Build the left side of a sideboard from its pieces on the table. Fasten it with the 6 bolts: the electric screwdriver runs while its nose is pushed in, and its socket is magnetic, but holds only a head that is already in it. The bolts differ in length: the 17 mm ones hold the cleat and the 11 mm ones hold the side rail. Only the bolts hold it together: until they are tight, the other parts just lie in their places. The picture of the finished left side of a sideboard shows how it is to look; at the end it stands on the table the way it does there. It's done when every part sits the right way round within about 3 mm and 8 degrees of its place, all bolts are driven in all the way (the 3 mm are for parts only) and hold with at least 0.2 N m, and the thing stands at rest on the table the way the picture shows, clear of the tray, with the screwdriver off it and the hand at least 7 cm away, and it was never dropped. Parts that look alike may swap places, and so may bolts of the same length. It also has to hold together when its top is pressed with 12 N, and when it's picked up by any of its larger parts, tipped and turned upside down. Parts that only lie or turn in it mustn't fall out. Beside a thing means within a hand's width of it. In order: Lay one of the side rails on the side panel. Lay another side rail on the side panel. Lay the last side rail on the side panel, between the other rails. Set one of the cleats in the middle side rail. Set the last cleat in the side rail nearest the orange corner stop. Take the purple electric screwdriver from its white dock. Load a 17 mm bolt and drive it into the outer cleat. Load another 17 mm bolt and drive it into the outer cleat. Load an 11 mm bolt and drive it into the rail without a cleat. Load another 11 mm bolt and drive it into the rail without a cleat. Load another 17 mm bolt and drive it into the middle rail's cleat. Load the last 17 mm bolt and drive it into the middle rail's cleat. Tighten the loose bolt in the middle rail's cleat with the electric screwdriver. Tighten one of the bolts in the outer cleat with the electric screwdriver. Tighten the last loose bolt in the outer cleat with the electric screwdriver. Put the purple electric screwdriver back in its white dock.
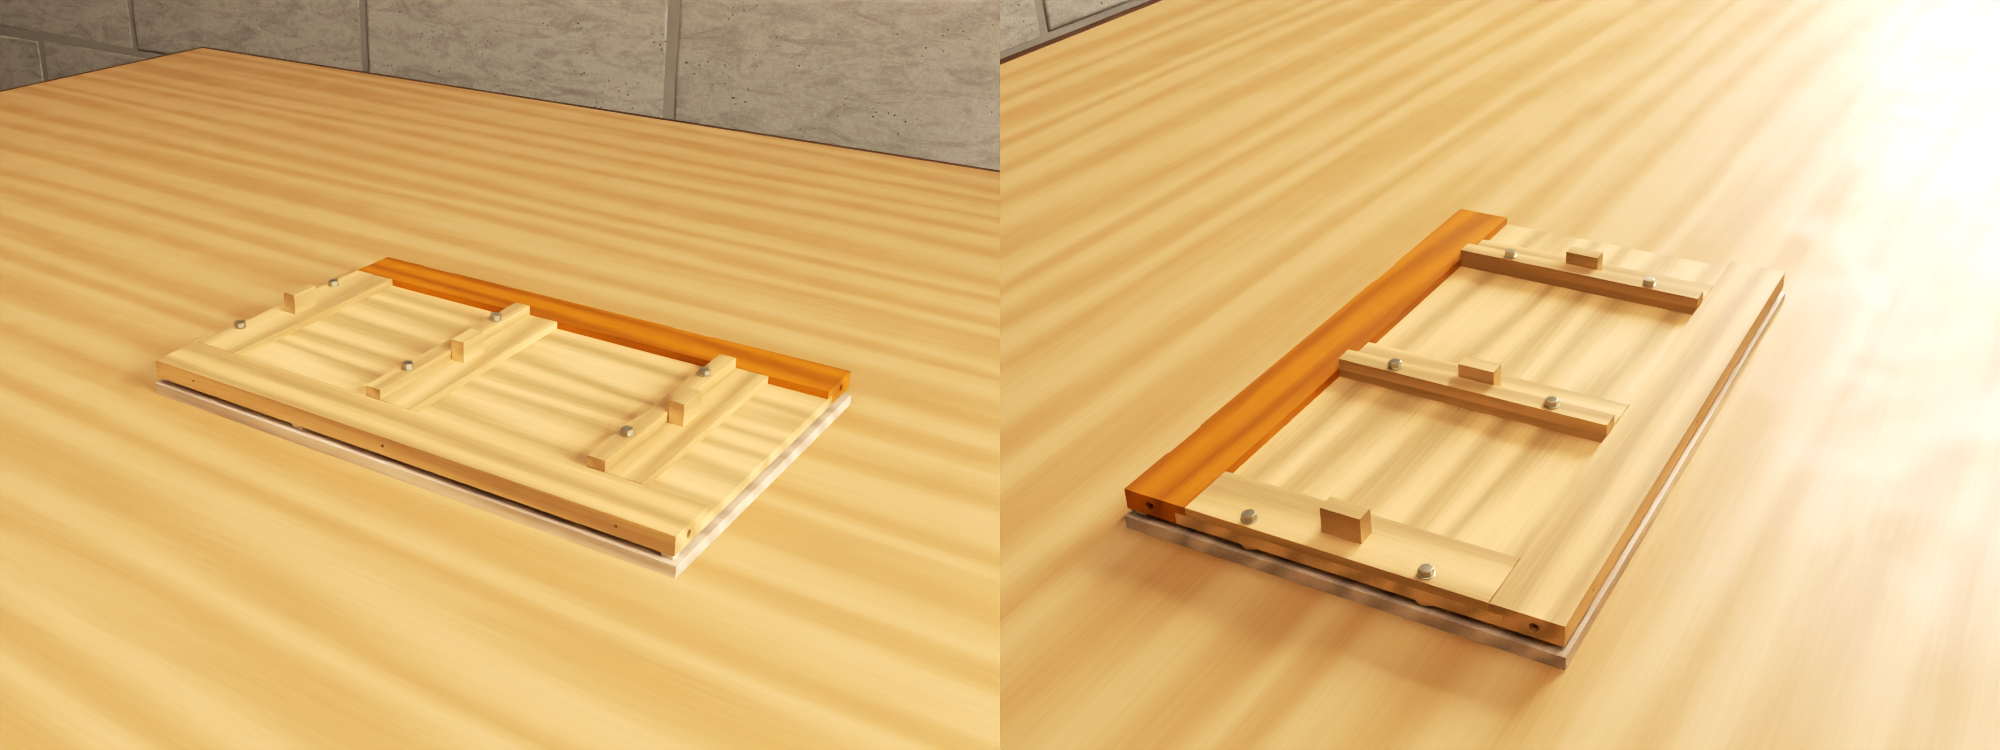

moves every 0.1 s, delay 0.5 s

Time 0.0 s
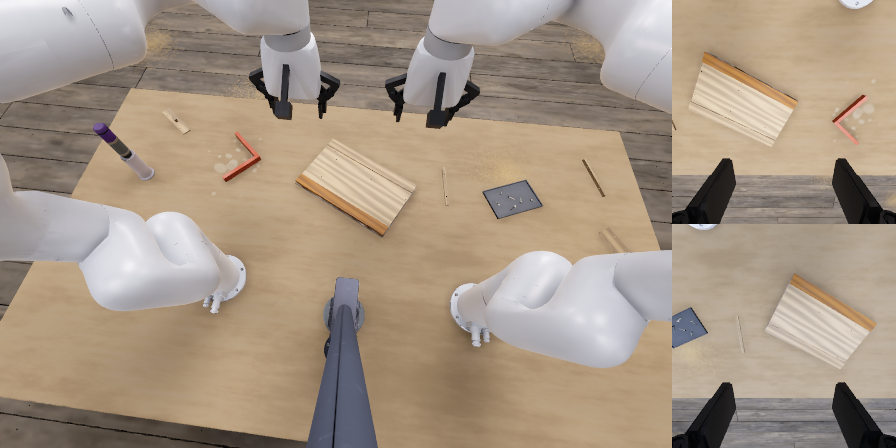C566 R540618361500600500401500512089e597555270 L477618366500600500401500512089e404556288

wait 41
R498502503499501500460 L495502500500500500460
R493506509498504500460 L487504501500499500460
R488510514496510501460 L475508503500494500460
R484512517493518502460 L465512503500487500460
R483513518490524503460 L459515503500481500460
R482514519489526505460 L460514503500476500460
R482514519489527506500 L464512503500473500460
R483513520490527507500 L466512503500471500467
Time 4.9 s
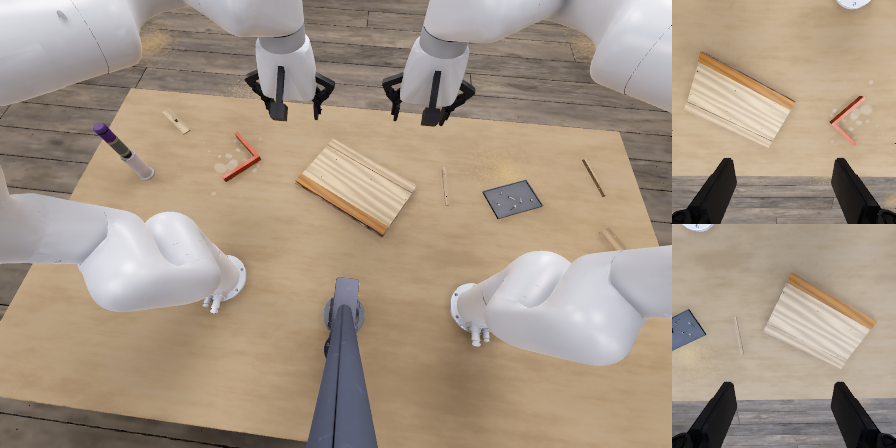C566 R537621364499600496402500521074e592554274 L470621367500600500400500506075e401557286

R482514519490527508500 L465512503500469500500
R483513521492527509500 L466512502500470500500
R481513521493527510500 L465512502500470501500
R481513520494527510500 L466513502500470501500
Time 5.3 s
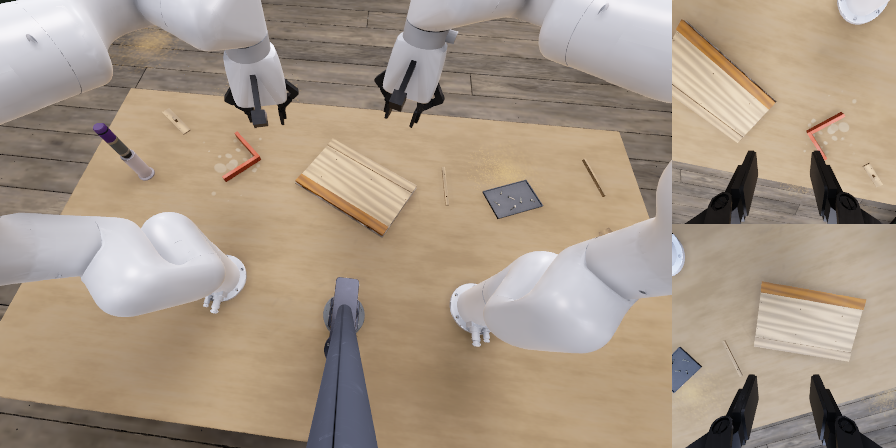C566 R530625371490598484414500552042e582554285 L456626368500600500403500477043e397560279

R482513521495528511500 L465513502500469500500
R482514520495527512500 L466513501500470500500
R482514519497527513500 L466512502500470500500
R482514519498527513500 L466513502500470501500
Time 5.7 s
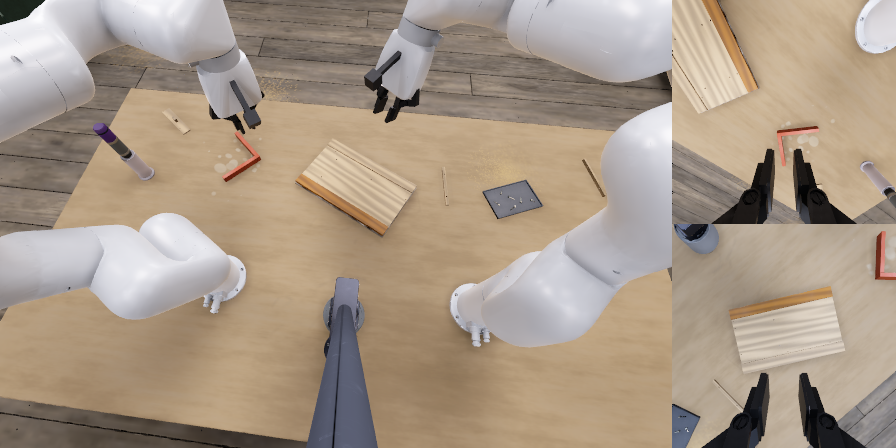C566 R522631380472594478440501580030e575556294 L441631369500600500422500438019e398562272

R481516518499526512500 L464512503500469501500
R481517518501524511500 L466511503501471501500
R483517514501519508500 L465511503501470500500
R485514508501511505500 L465512501500470500500
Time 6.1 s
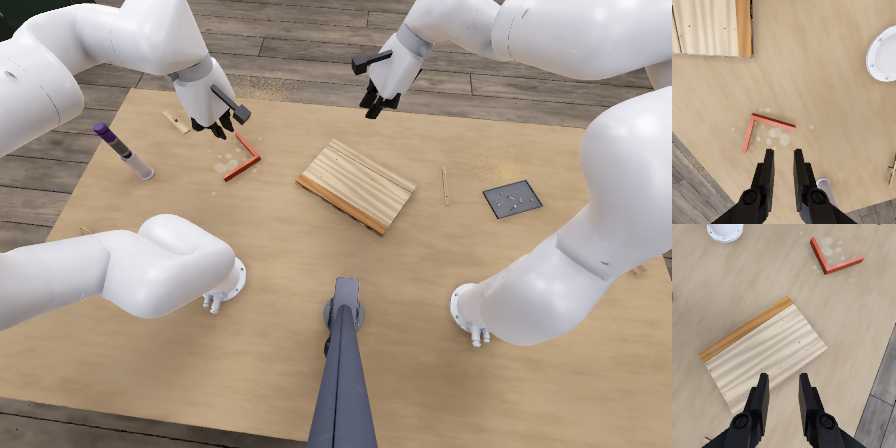C566 R515637388451586487475501597030e574558297 L427636370501600500456500410019e401563267

R489510504 L465512501500470500500
R492508500 L466511502500470501500
R496505500 L466511498500470501500
R498502500 L467507494501470501500
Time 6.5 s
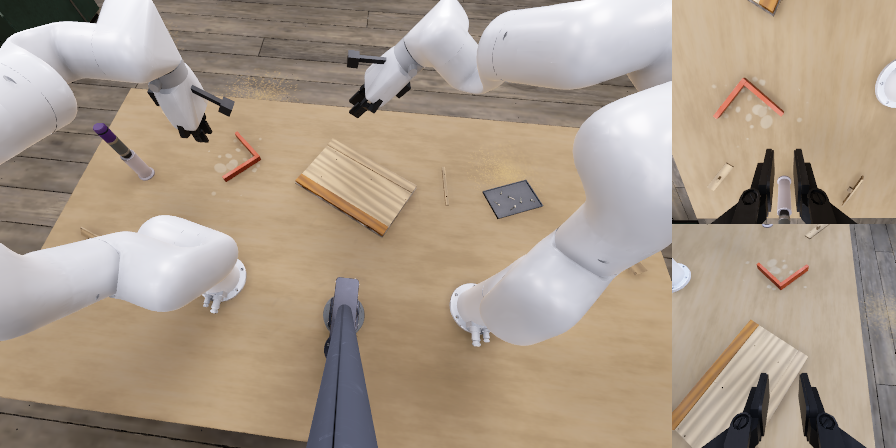C566 R507644396437578504508501600030e572558298 L413641371500600500498500400019e406562266

L470504487501470500500
L472502480500469500500
L473501476500469500500
L475501475500470500500
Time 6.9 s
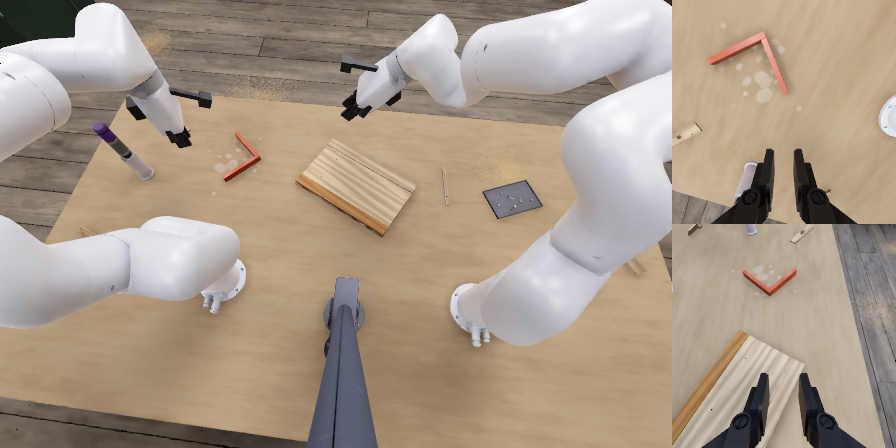C566 R504647397436577507511501599030e570559299 L398646371500600499541499409019e411560268

L474500474500470500500
L475500474500470501500
L473499474500470501500
L474499476499470500500
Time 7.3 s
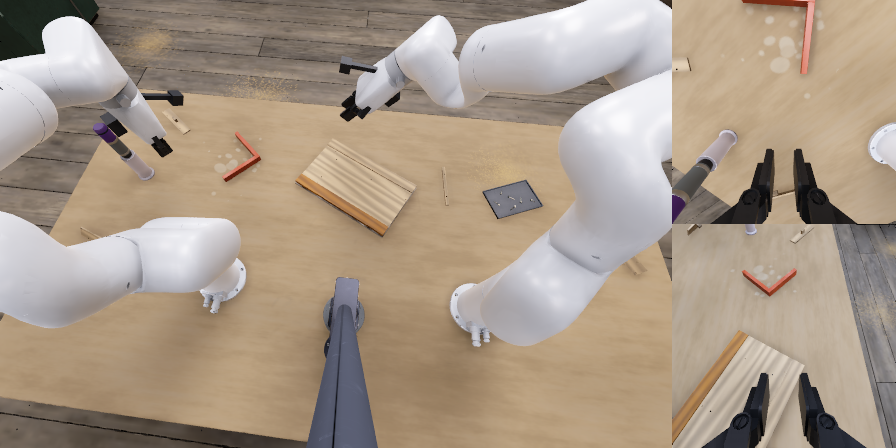C566 R504647397436577507511500599030e570559299 L386647364500600500576500435019e416561264

L474500476499470500500
L474501476499470500500
L474504475500470500500
L474507475500469500500
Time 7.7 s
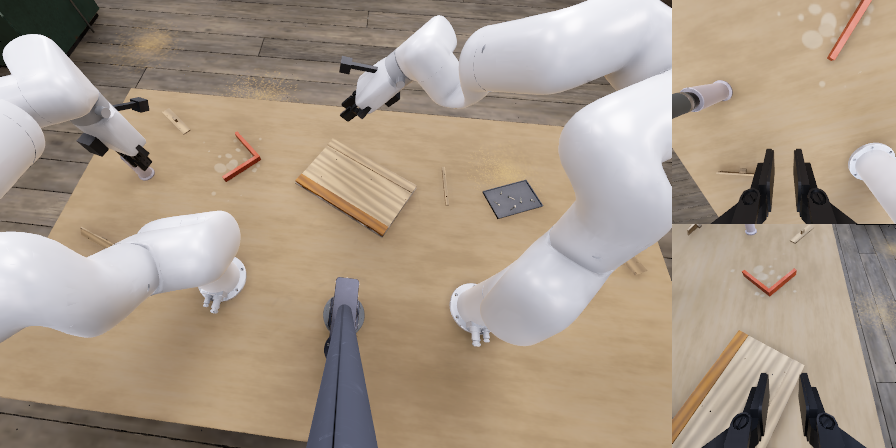C566 R504647397436577507511500599030e570559299 L375647354500600501596500473019e423564260

L475511475500470501500
L476514476499470501500
L477517477499470500500
L478520479500470500500
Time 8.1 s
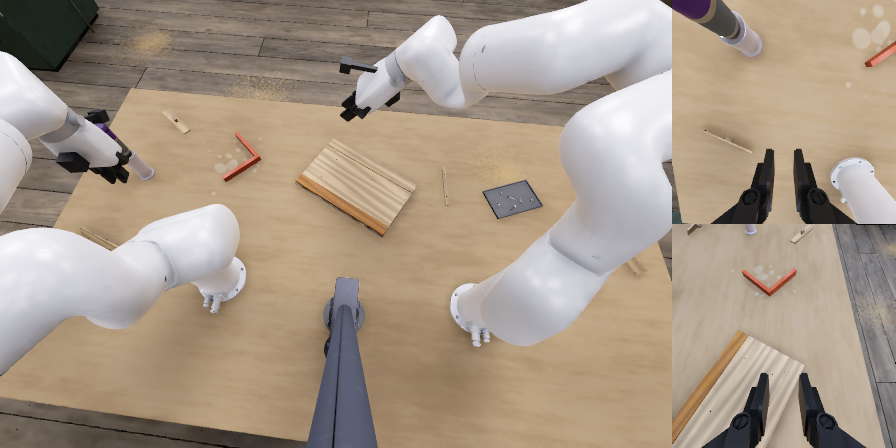C566 R504647397436577507511500599030e570559299 L364648344501600500599499516019e429563261

L479524480500470501500
L481527481500472501500
L483530483500477501500
L483532484500482501500
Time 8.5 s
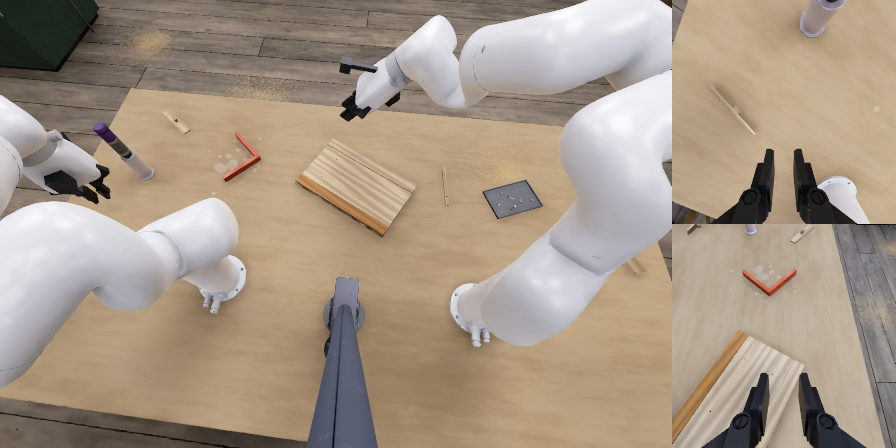C566 R504647397436577507511500599030e570559299 L354653334501600500583500557019e431561266

L486529488500489501500
L490521491500494501500
L494516495
L498511498
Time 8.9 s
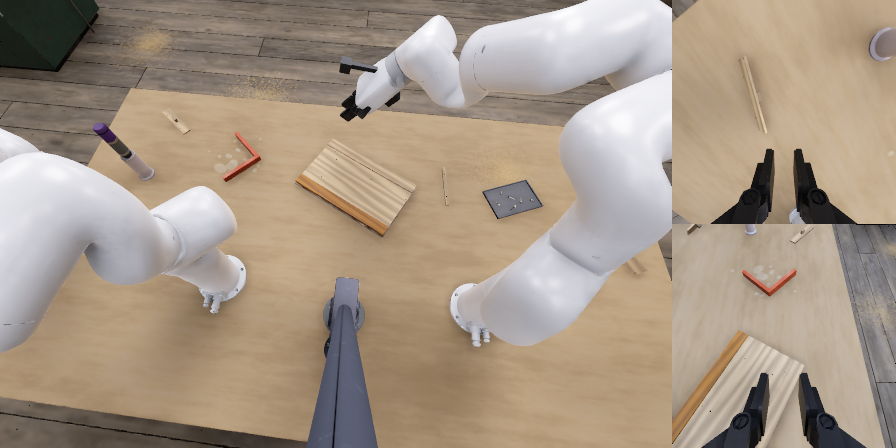C566 R504647397436577507511500599030e570559299 L345664326500600500554500584019e428557276

L500507500
hold
hold
hold
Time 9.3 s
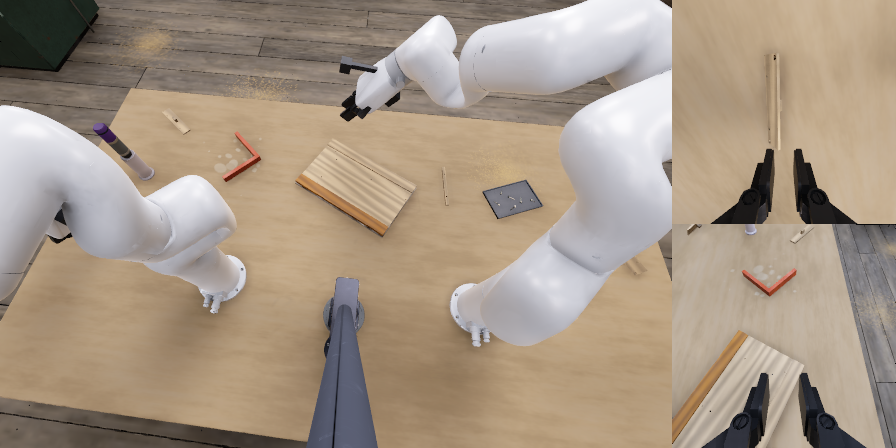C566 R504647397436577507511500599030e570559299 L341674321500600500544500590019e421555283

L500500500
hold
hold
hold
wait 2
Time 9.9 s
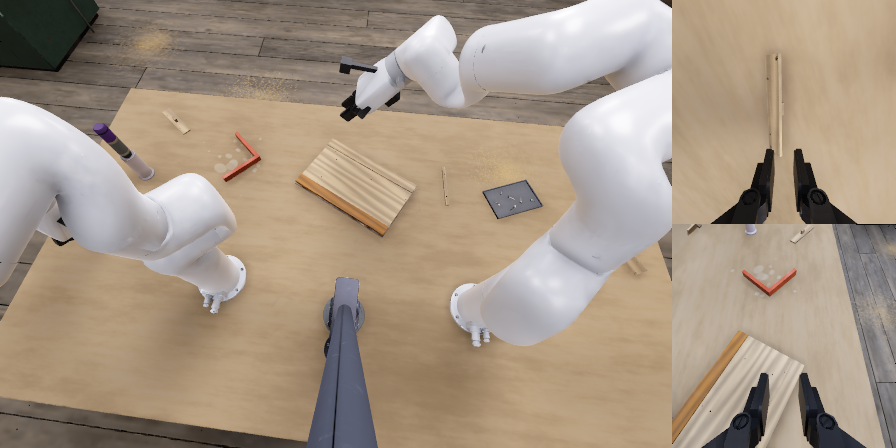C566 R504647397436577507511500599030e570559299 L341675321500600500544500590019e420555284

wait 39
L501502501497500501500
L502506502492500504500
L504508503487500506500
L504508503484500508500
L502507503483500509500
L503508502483500508500
L502507501483500508500
L502507501483500508500
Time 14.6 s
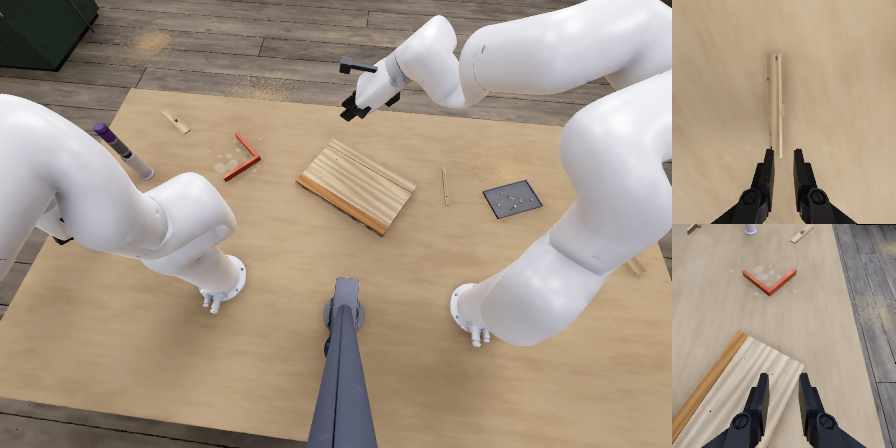C566 R504647397436577507511500599030e570559299 L342678322495599490544511589019e419554287

L502508500483501508500
L500508499484501508500
L500510499486500507500
L500512497489500506500
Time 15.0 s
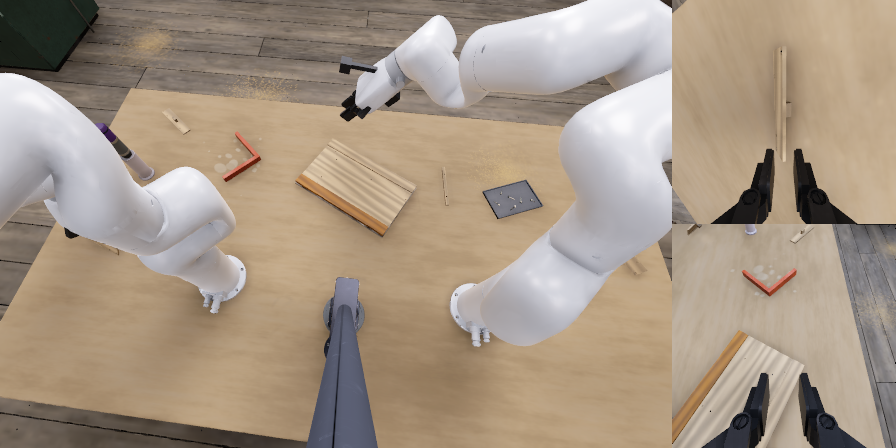C566 R504647397436577507511500599030e570559299 L343680323485594470542533585019e416554295

L499512496
L498510494498500501500
L497507494
L498505495
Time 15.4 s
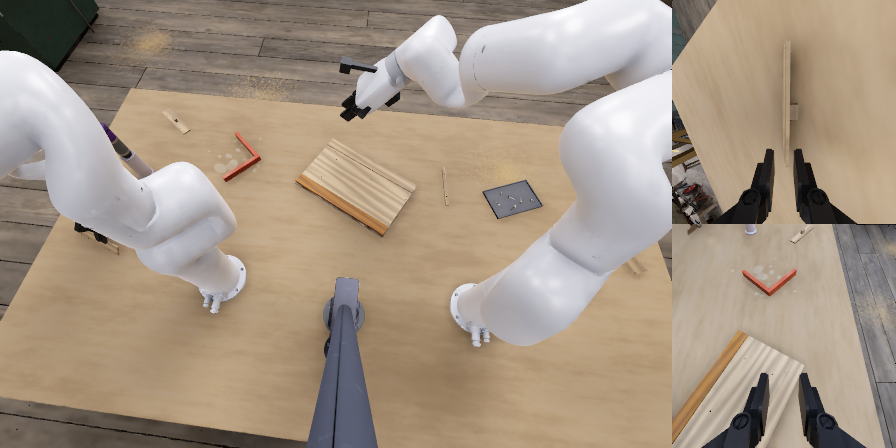C566 R504647397436577507511500599030e570559299 L343684322474581448536558573019e410555305

L499503498500500500500
hold
hold
hold
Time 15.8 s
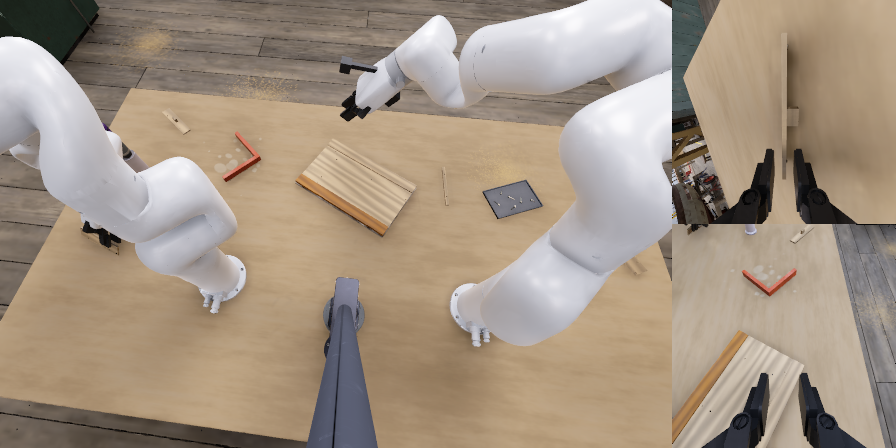C566 R504647397436577507511500599030e570559299 L342688320472577443534563569019e406557311

hold
hold
hold
hold
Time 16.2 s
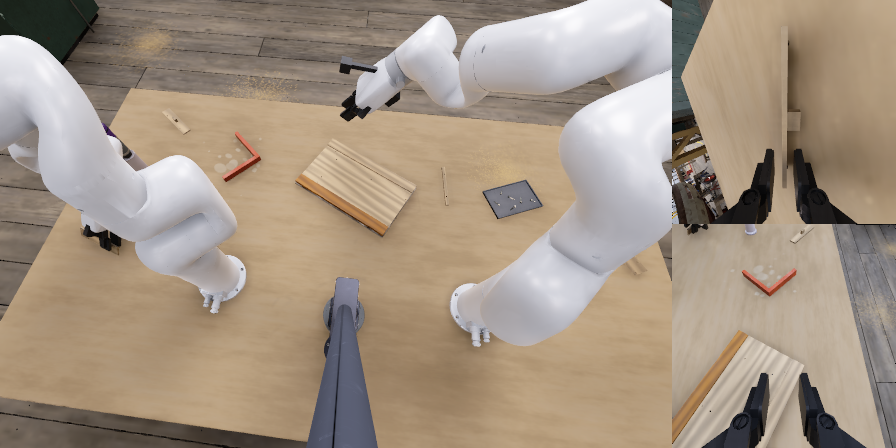C566 R504647397436577507511500599030e570559299 L342689320472577443534563569019e405557311

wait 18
L500500499500500500481
hold
hold
hold
hold
hold
hold
L500494501
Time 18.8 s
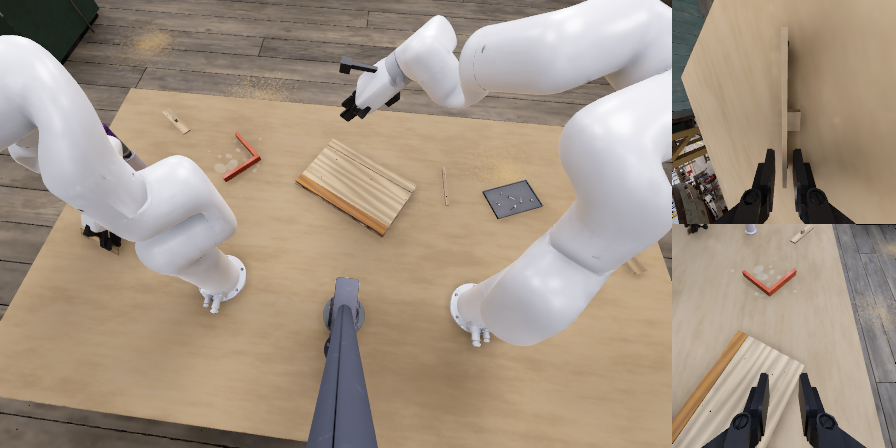C566 R504647397436577507511500599030e570559299 L342689320472577443534563569004e405557311

L500485501
L500471503500501500500
L503458503500501500500
L505449507502504499500
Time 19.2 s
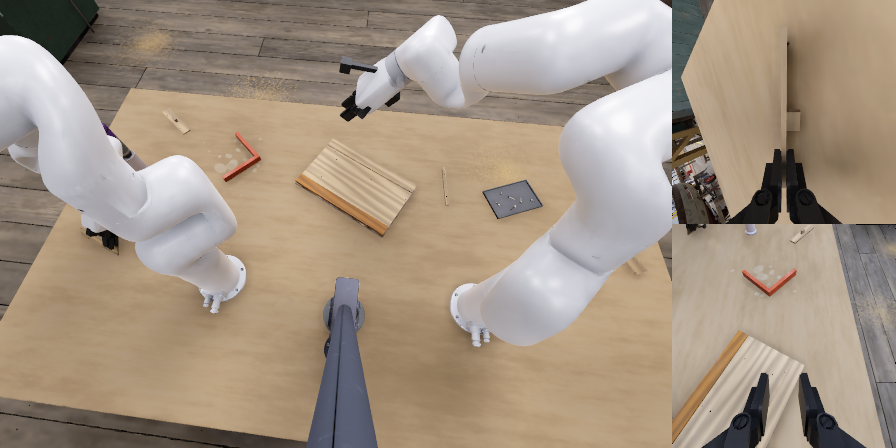C566 R504647397436577507511500599030e570559299 L342689320472577443534563569003e405557311

L508449508504508497500
L510448511506511496500
L512450513507513494500
L512452514508514493500
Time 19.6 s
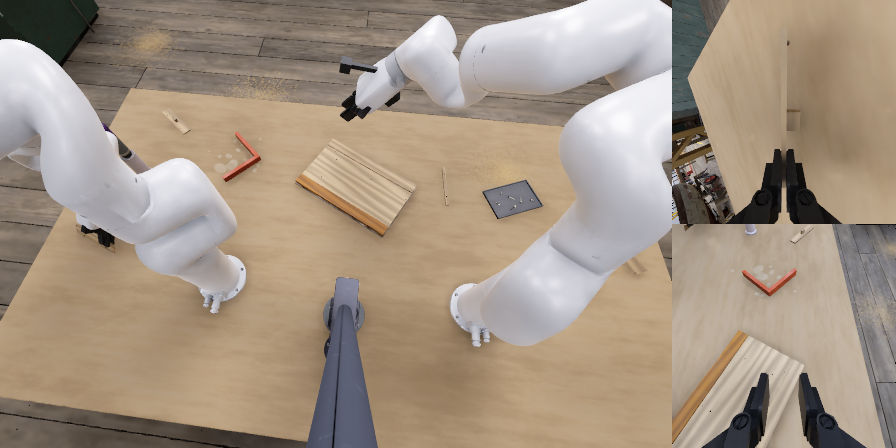C566 R504647397436577507511500599030e570559299 L342681320471577444535563569003e413555302

L511450514509514492500
L512449516509514491500
L516453519508514491500
L521457524507514491500
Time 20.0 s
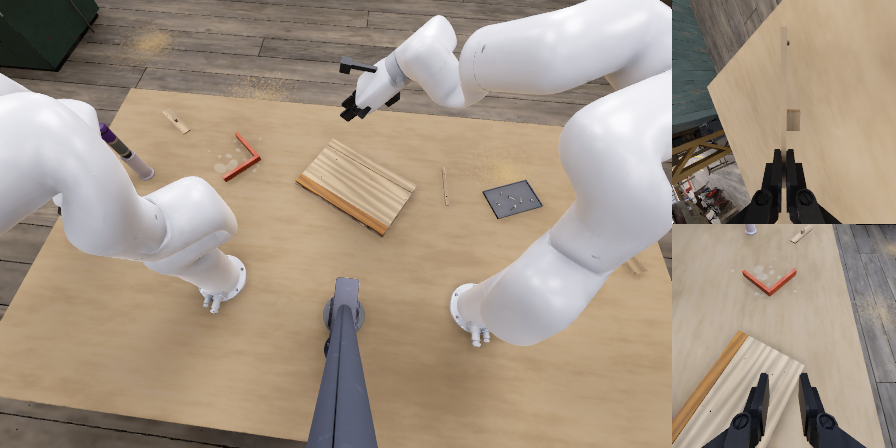C566 R504647397436577507511500599030e570559299 L347657325467583455548555568003e427556280

L526463529507514490500
L531473533507514489500
L534482536506514489500
L537491539506515489500
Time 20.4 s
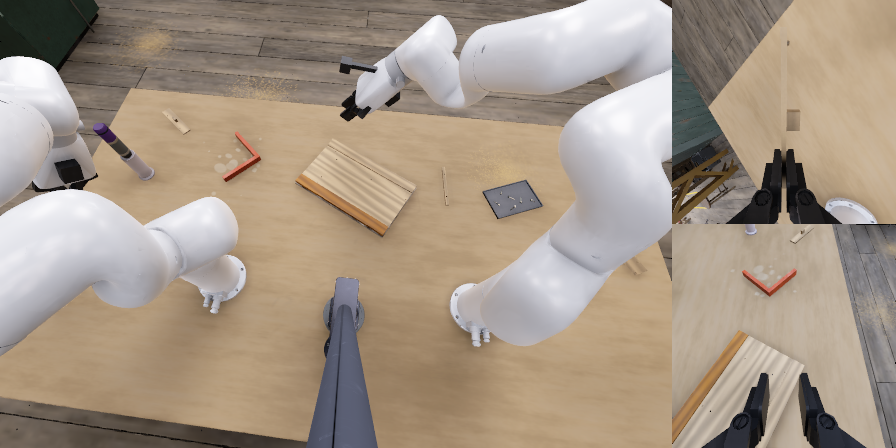C566 R504647397436577507511500599030e570559299 L351640330469590471565543563003e434563264

L538497541506515488500
L535507539505515488500
L533518536504515488500
L528532530504515488500
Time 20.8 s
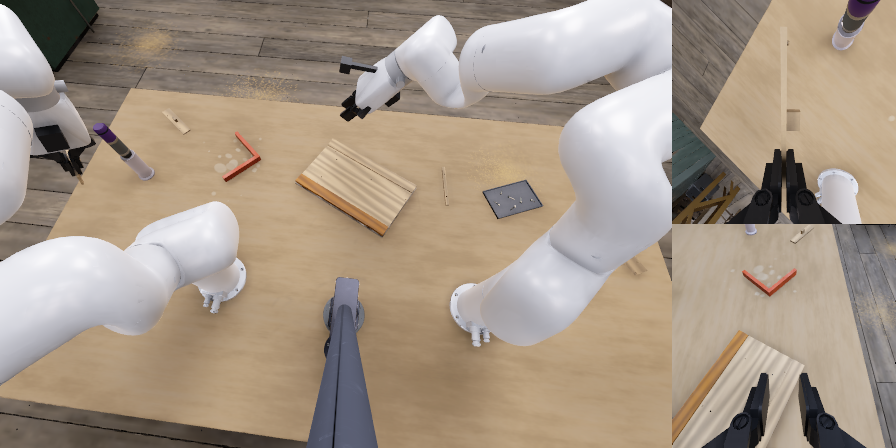C566 R504647397436577507511500599030e570559299 L362626342477596486581527552003e431565259

L521543523504514487500
L512549514504514487500
L507552507503514487500
L509552503502514488500
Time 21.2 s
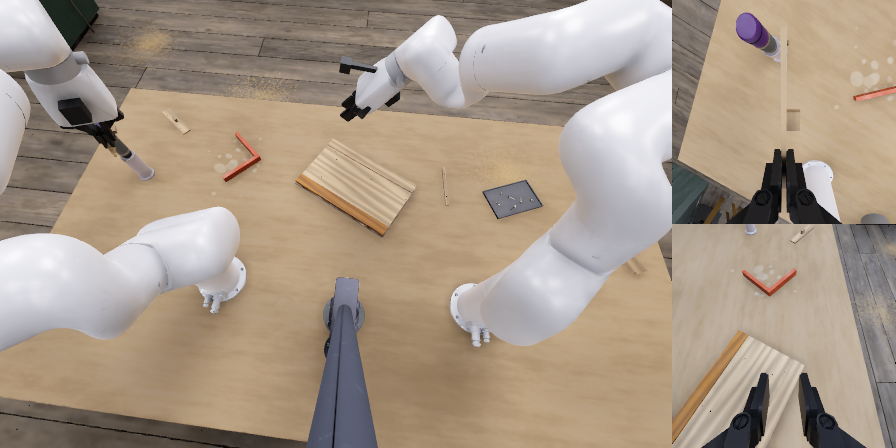C566 R504647397436577507511500599030e570559299 L377626358490599496593511534003e425562263

L517550505502514488500
L530541507501514488500
L541526510500511489500
L550513512500508488500
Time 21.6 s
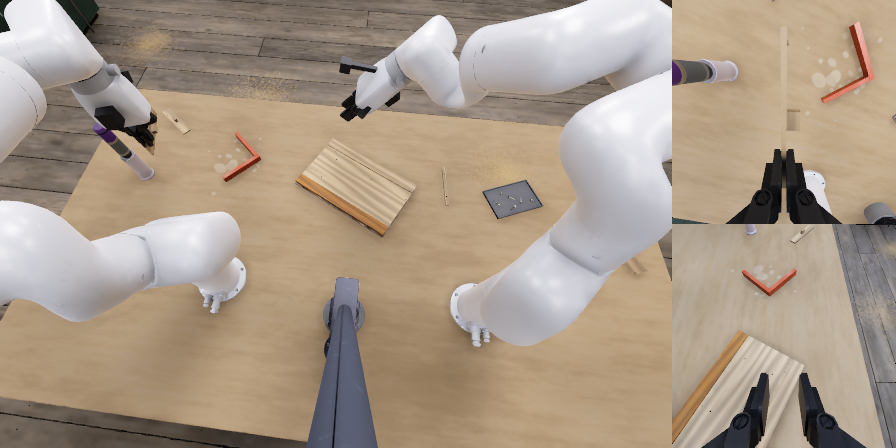C566 R504647397436577507511500599030e570559299 L385644366507600500599493514003e418559270

L552502513500505488500
L550495513499502488500
L552492514499501487500
L551492513499500487500
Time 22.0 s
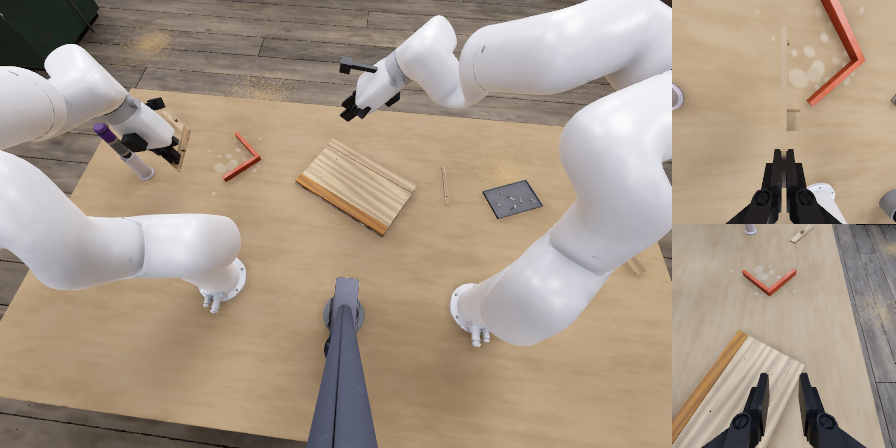C566 R504647397436577507511500599030e570559299 L396662369526597497596474493003e414556281

L552492513499500487500
L551492513499499488500
L552492512498499487500
L553492512498500487500
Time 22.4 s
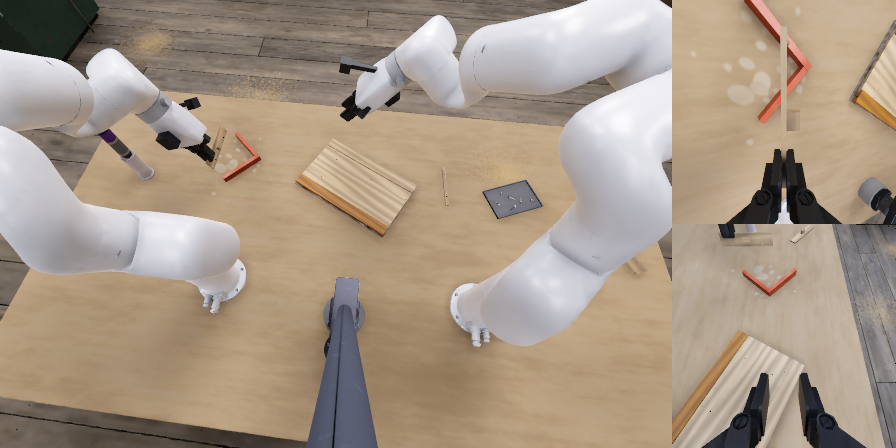C566 R504647397436577507511500599030e570559299 L415662374539592495591461489003e413555286

L553492513499500487500
L552492513499499488500
L551492514499499488500
L553494513499500489500
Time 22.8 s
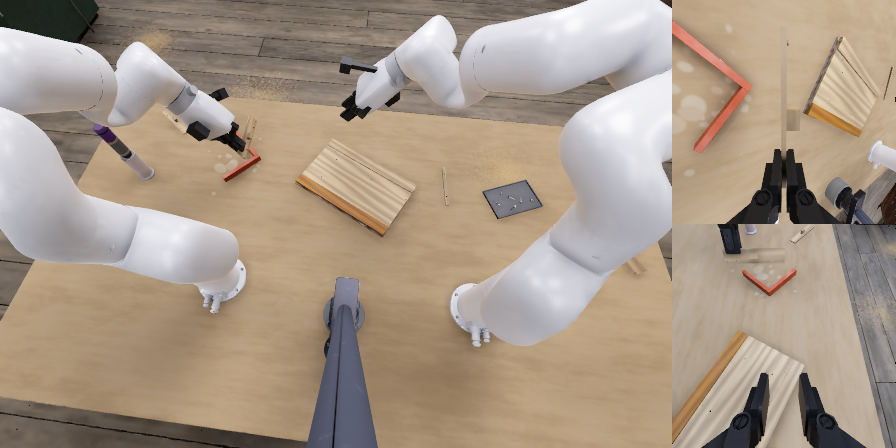C566 R504647397436577507511500599030e570559299 L436659379554584493583446490003e413554292

L552496512499500491500
L549500509499499494500
L542505506500499496500
L532509503
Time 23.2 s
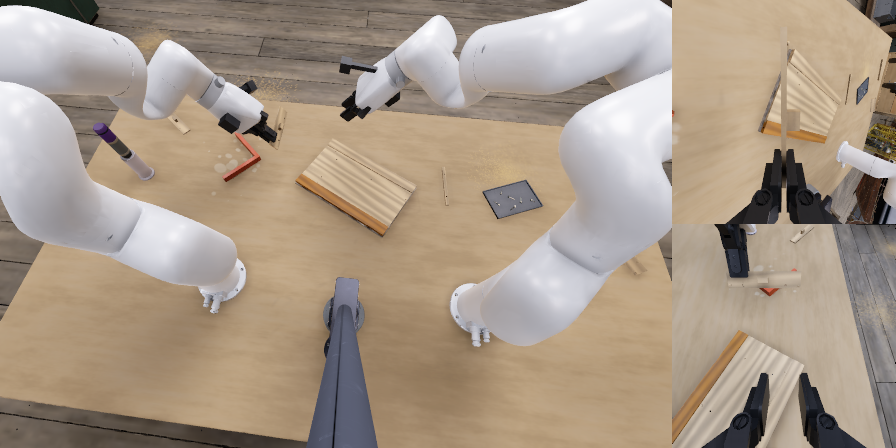C566 R504647397436577507511500599030e570559299 L461655385569572491571430491003e417554300

L523510500
L514509499
L509507499
L505505500
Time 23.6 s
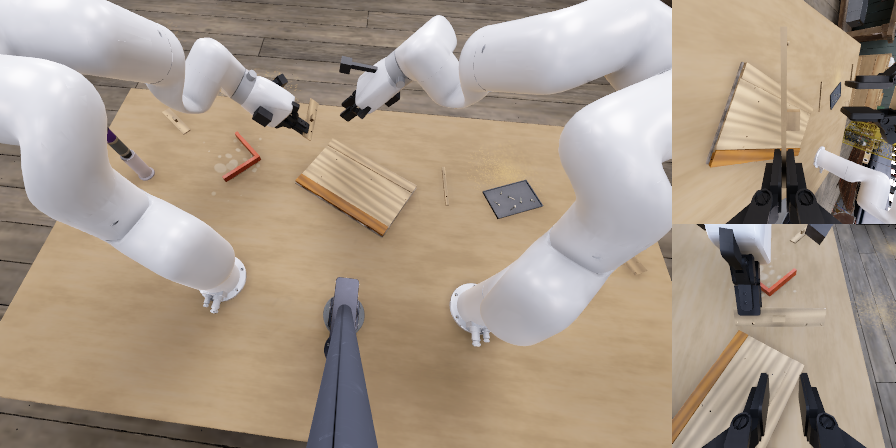C566 R504647397436577507511500599030e570559299 L481655389575565490565424492003e422555308

hold
hold
hold
hold
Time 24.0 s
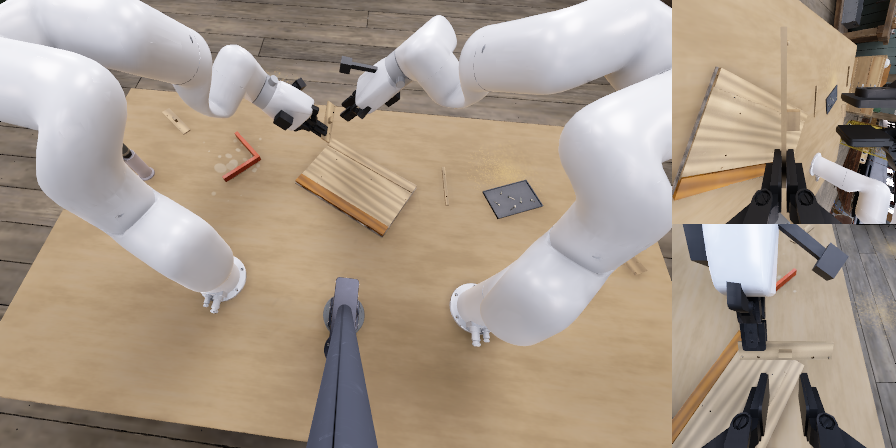C566 R504647397436577507511500599030e570559299 L487658389576565491564424492003e425555310

hold
hold
hold
hold
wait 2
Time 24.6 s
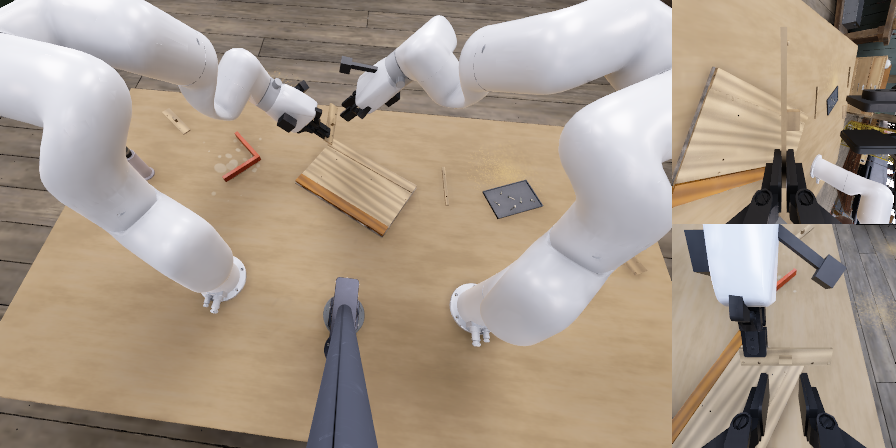C566 R504647397436577507511500599030e570559299 L488659389576565491564424492003e425555311

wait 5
R499502500
R494509501
R488516502
R484520503
R484517503
R488515501e488506506
R492510501
R496507502
R497506501
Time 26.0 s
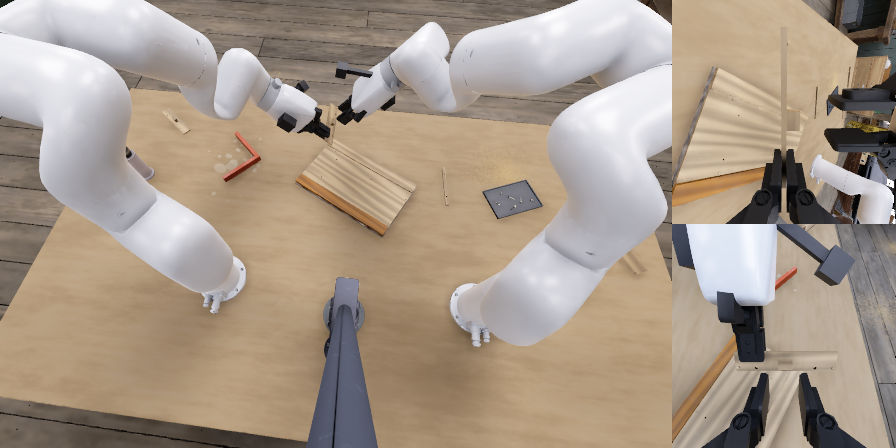C566 R500652398436577507511501599030e567561302 L488659389576565491564424492003e425555311

hold
hold
R500500500500501500470
hold
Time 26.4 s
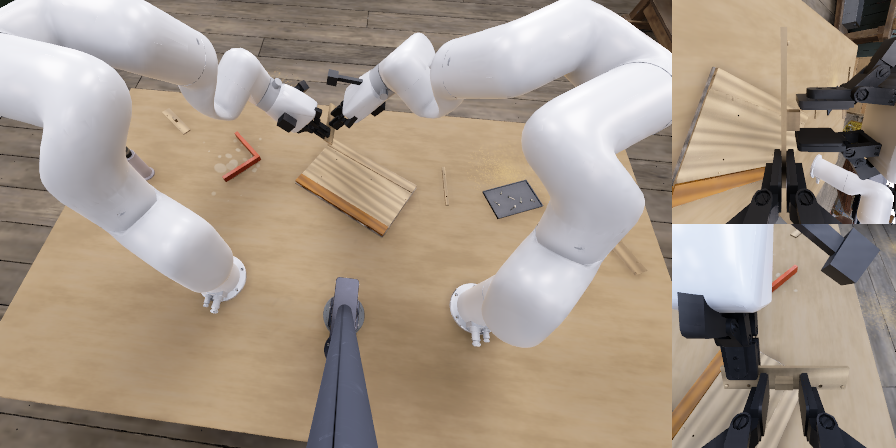C566 R496658398436577507511500599030e563563305 L488659389576565491564424492003e425555311

hold
hold
hold
hold
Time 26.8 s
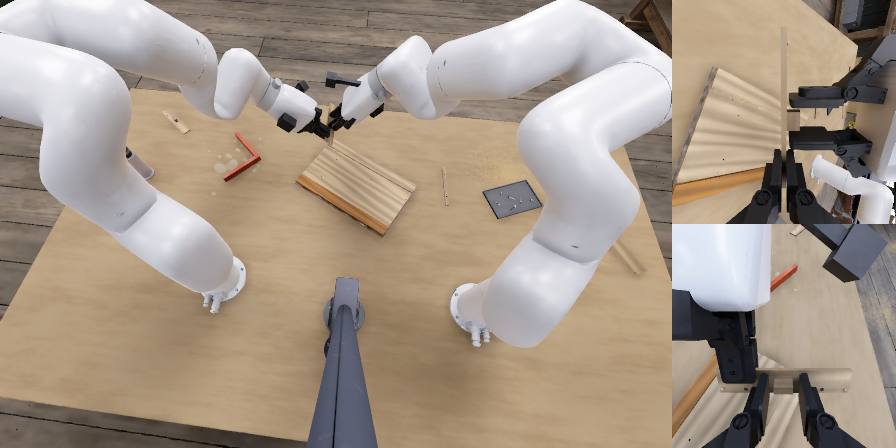C566 R496658398436577507512500599028e562563305 L488659389576565491564424492003e425555311

hold
hold
hold
hold
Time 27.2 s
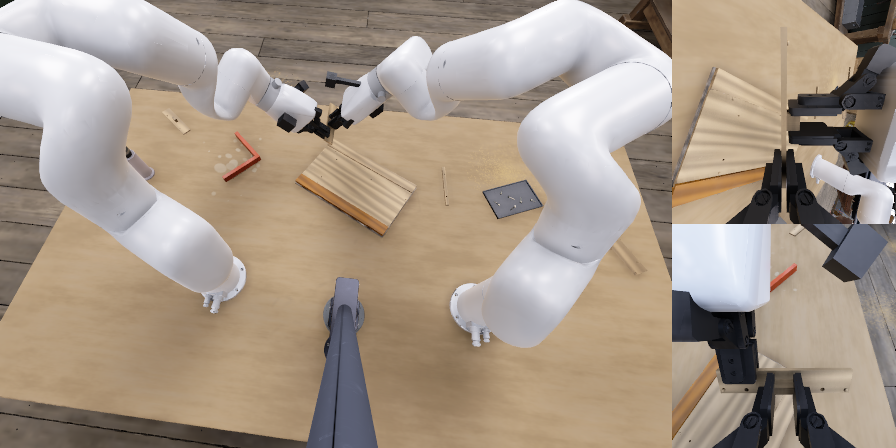C566 R495658398436577507512501599017e562563305 L488659389576565491564424492003e425555311

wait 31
L500500500500500500514
hold
hold
hold
hold
hold
L499498500
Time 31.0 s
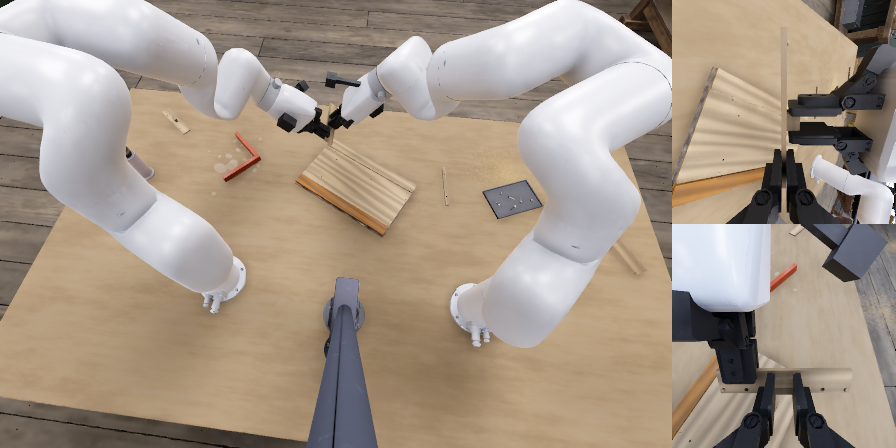C566 R496658398436577508512500599017e562563305 L488659389576565491564424492006e425555311

L493493500
L483487502
L467484507500501501500
R500501499 L456485511500502502516
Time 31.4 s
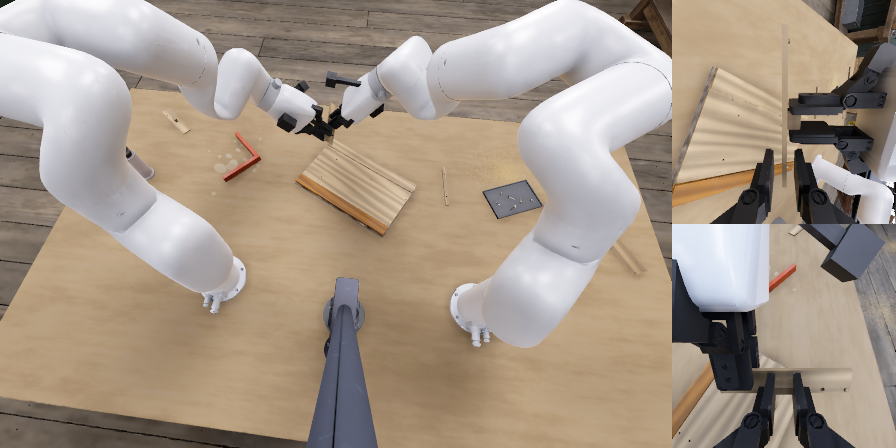C566 R496658398436577508512500599017e562563305 L488659389576565491564424492020e425555311

R499505496500502497500 L449492515501504506500
R498510491499504494500 L448501515501507509500
R497513488498507490500 L449506517501509510500
R498514488498509487500 L449509518502509511500
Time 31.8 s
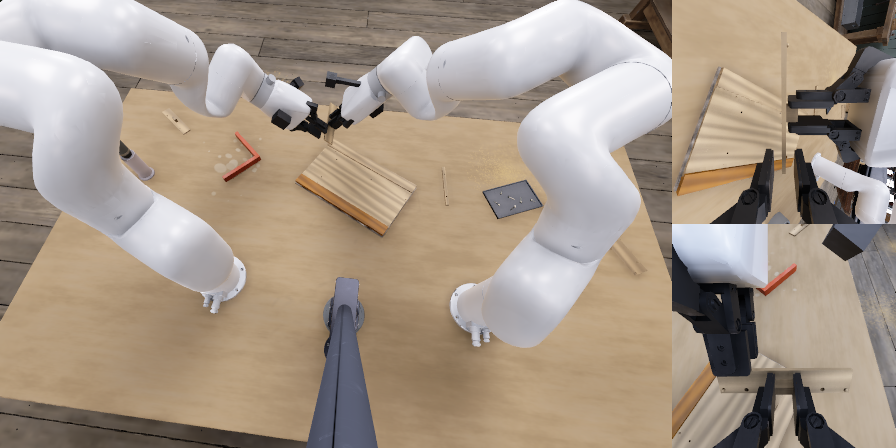C566 R495658398436577508512500599017e562563305 L479654390575565491565424491020e423555308

R498514488497510486500 L449510519503510512500
R498513488497510486500 L449512518503510512500
R499514488496510485500 L448512519503509512500
R498515487495510485500 L448512520503509511500
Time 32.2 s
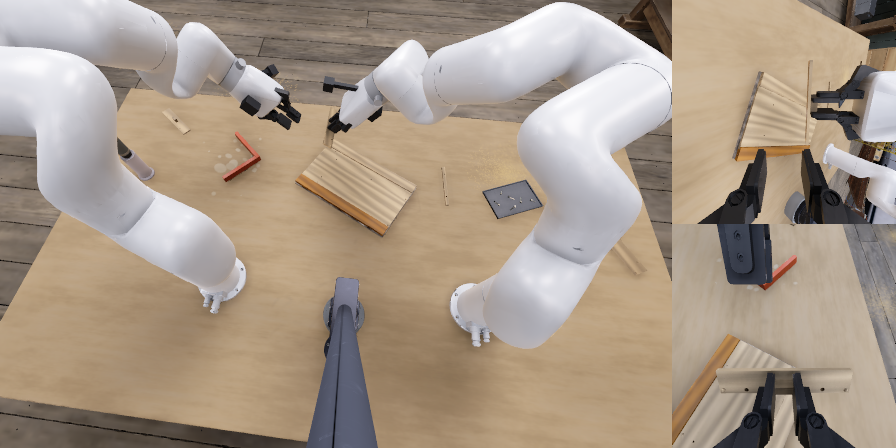C566 R495662395443581509518501598017e561563303 L461654396568572486571431485035e422555311

R498514488495511486500 L449511520504509511500
R498513488495511487500 L449512518504509511500e504509521
R498514488494510487500 L451511519505509511500
R498514489493510487500 L452512518505509511500
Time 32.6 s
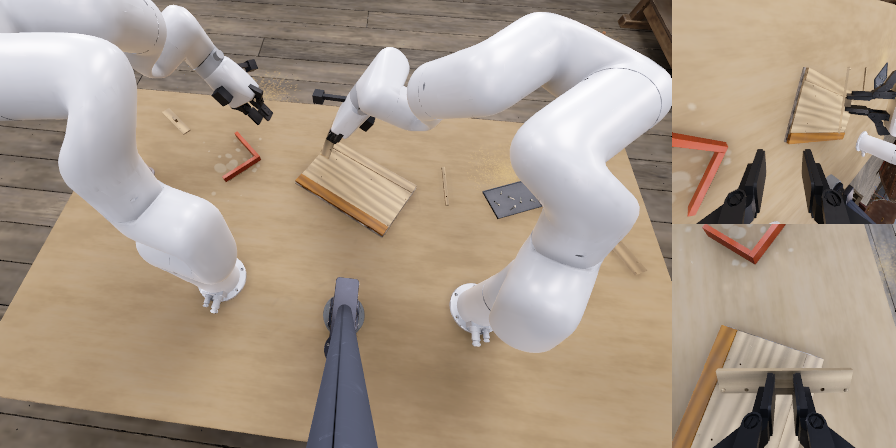C566 R494667390462592512531501595017e557563300 L440658403553583482578444472036e423558320

R499516489492510487500 L449513520506509511500
R499515490493509488500e477515500 L450512520506509510500
R500515494495507491500 L450513520506508510500
R498514495497504495500 L450513521507508510500
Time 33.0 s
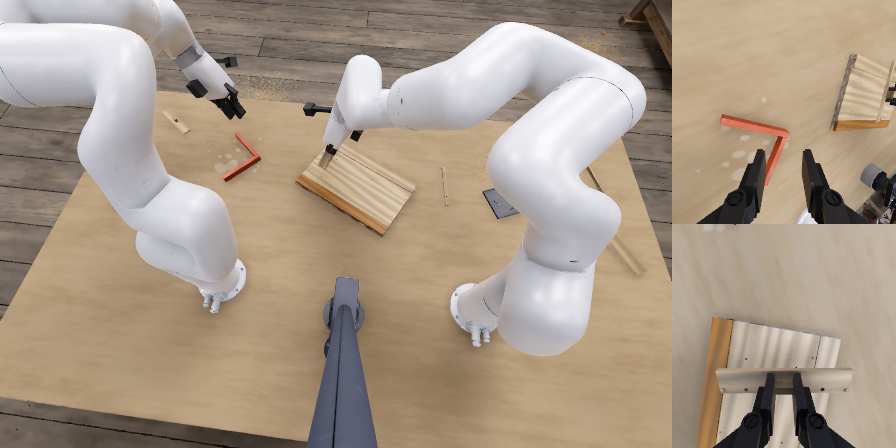C566 R494673386481598509545501589017e551566298 L419662411537591481581458459036e424562329

R500512498 L449512521508509510500
R499507500 L450512519508509510500
R500503501500500500500 L450511518508509509500
L450512518507508508500e493514516
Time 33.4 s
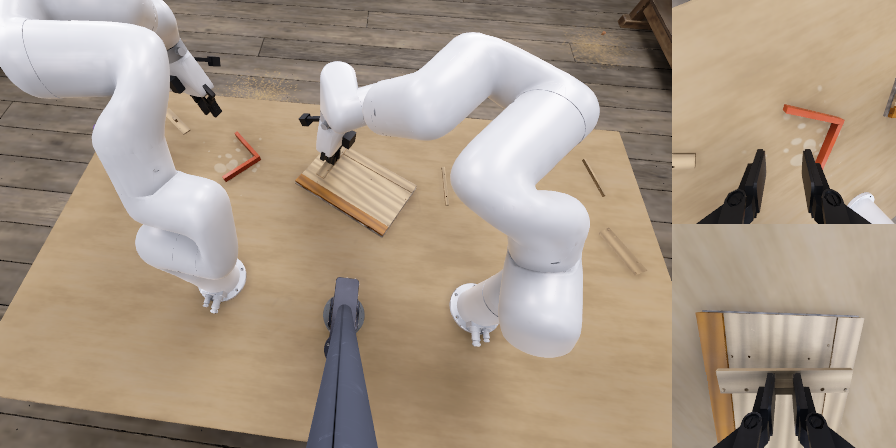C566 R493679382498600501557501583017e542571298 L398668419522596485580474446036e423566337

R500500500 L456510517506506506500
L465510516505504505500
L474509511503502503500
L484509508
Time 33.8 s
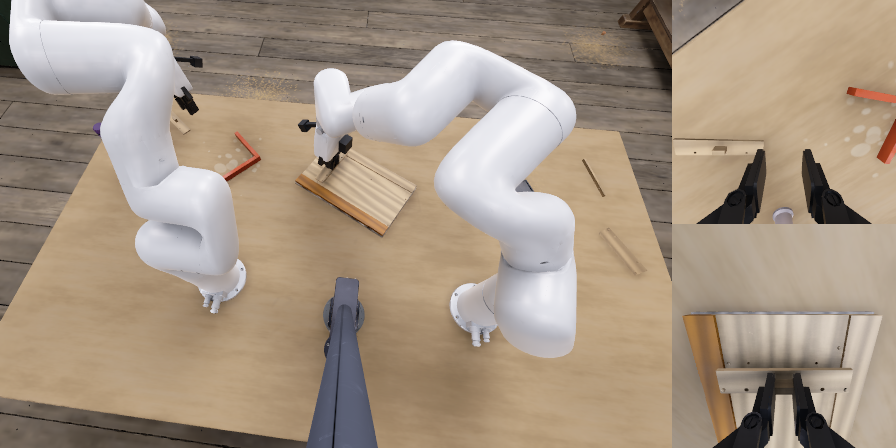C566 R493683381500600500558500582017e540573299 L375673428506600495574492433036e420571344

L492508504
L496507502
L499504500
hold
